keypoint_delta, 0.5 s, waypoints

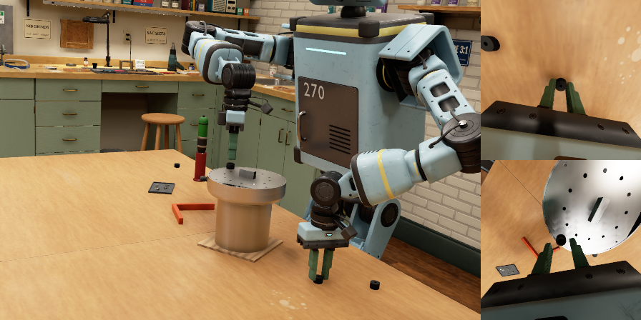R 5 343 1477, 0 100 0, 3 0 -100, 34. L 229 550 1202, 1 100 0, -96 1 -28, 21. Base. Camera 572, 2 24 97, 100 -8 0

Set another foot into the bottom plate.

R485496503530499504521499492 L500484502519501505480501493 B501501500
